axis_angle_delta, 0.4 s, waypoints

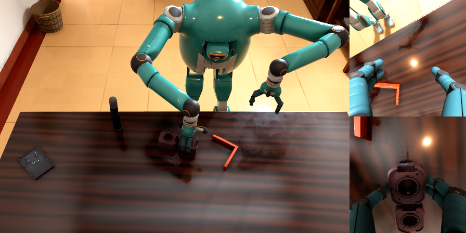R 574 -152 813, 1 -1 -100, 97 -26 1, 69, tips 0 -44 146, 12 43 147, -12 43 147. L 436 201 913, 0 0 -100, 49 87 0, 101, tips 0 60 146, 12 -59 147, -12 -59 147. Base. Camera 1345 -216 1935, -64 0 -77, -1 100 1

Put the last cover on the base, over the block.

right position: -0.1 0.0 -0.2; rotation: 0.58 0.55 0.60 0.1; gripper: 5.5; thumb: 0.0 0.8 0.0; index: 0.0 -0.5 0.0; middle: 0.0 -0.6 -0.1
left position: 0.0 0.0 0.0; rotation: -0.38 0.62 -0.69 0.1; gripper: 10.2; thumb: 0.0 0.0 0.0; index: 0.0 0.0 0.0; middle: 0.0 0.0 0.0
base: 0.0 0.0 0.0
